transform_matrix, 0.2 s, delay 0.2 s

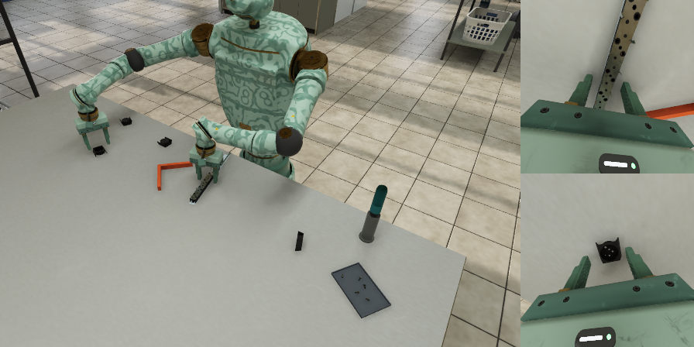R 552 -440 44, 0 0 -100, 93 -36 0, 64. L 437 30 18, 1 -2 -100, 32 -95 2, 52. Base. Camera 1176 735 866, -65 -42 -63, -56 83 3
right matrix: 0.364 0.931 -0.001 0.552 0.931 -0.364 -0.003 -0.440 -0.003 0.000 -1.000 0.044; gripper: 0.064
left matrix: 0.948 0.317 0.013 0.437 0.317 -0.948 -0.017 0.030 0.007 0.021 -1.000 0.018; gripper: 0.052
base: 0.000 0.000 0.000

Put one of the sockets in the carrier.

right matrix: 0.365 0.931 0.004 0.554 0.931 -0.365 -0.008 -0.442 -0.006 0.006 -1.000 0.045
left matrix: 0.948 0.317 0.013 0.436 0.317 -0.948 -0.018 0.030 0.006 0.021 -1.000 0.018
